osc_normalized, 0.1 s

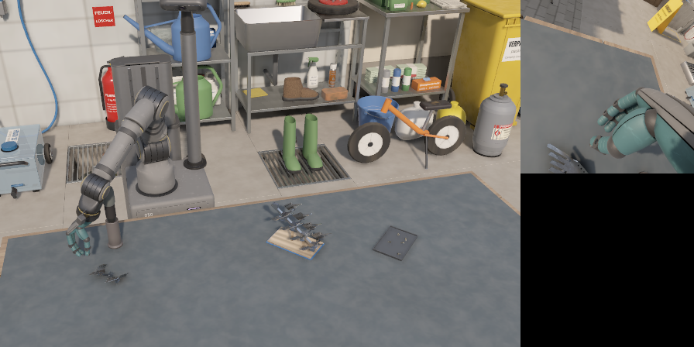R 421 -247 825, 32 14 -94, -56 -77 -31, 16, tips 13 25 104, 18 54 105, 4 54 105. Base. Camera 1742 -92 1843, -82 23 -52, 27 96 1

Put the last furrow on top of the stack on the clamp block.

[0.000, 0.000, 0.000, 0.000, 0.000, 0.000, 0.59, 0.000, 0.000, 0.000, 0.000, 0.000, 0.000, 0.000, 0.000, 0.000, 0.000, 0.081, 0.000]
